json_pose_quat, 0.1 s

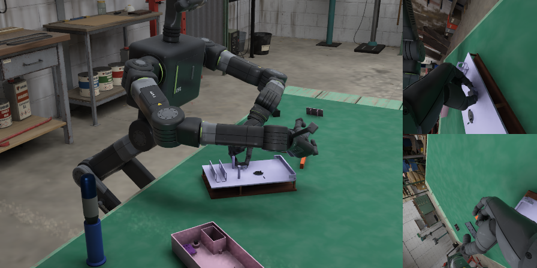R 632 -129 169, -15 97 18, 45 23 -86, 30, tips 15 16 107, 16 78 107, 6 44 74, -10 40 66, -21 39 60. L 442 -206 55, 31 -41 -86, 77 64 -2, 7, tips 15 -31 125, 15 -61 125, 7 -45 63, -10 -43 56, -22 -42 51. Base. Camera 1040 -1515 719, -46 81 -37, 87 49 -1
{"right": {"position": [0.632, -0.129, 0.169], "rotation": [0.758, -0.605, -0.206, -0.131], "gripper": 0.030, "thumb": [0.015, 0.016, 0.107], "index": [0.016, 0.078, 0.107], "middle": [0.006, 0.044, 0.074], "ring": [-0.010, 0.040, 0.066], "little": [-0.021, 0.039, 0.060]}, "left": {"position": [0.442, -0.206, 0.055], "rotation": [0.237, 0.408, 0.873, -0.123], "gripper": 0.007, "thumb": [0.015, -0.031, 0.125], "index": [0.015, -0.061, 0.125], "middle": [0.007, -0.045, 0.063], "ring": [-0.010, -0.043, 0.056], "little": [-0.022, -0.042, 0.051]}, "base": [0.000, 0.000, 0.000]}

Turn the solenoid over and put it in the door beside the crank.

{"right": {"thumb": [0.016, 0.016, 0.107], "index": [0.016, 0.077, 0.107], "middle": [0.006, 0.043, 0.074], "ring": [-0.010, 0.040, 0.065]}, "left": {"position": [0.442, -0.207, 0.055], "rotation": [0.237, 0.408, 0.873, -0.124], "gripper": 0.000, "thumb": [0.016, -0.038, 0.123], "index": [0.016, -0.056, 0.123], "ring": [-0.011, -0.044, 0.055], "little": [-0.021, -0.041, 0.052]}}
